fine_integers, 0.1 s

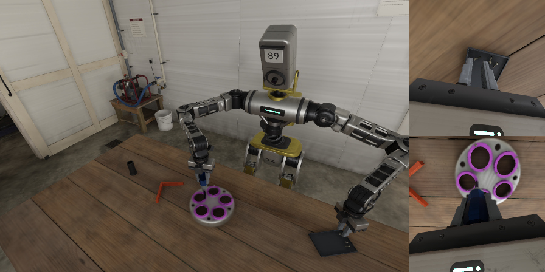R 479 -177 174, 0 0 -100, -25 97 0, 33. L 325 403 39, 0 0 -100, 76 65 0, 19. Base. Camera 1021 246 854, -68 -50 -54, -55 83 -7
47934,-17662,17387,-3924,31168,26,3326,32457,40301,3900,13084,28538,11,1896,0,0,0

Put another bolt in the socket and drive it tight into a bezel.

47953,-17675,17347,-3916,31157,0,2326,32333,40303,2480,13210,28486,9,1896,-8,3,-2
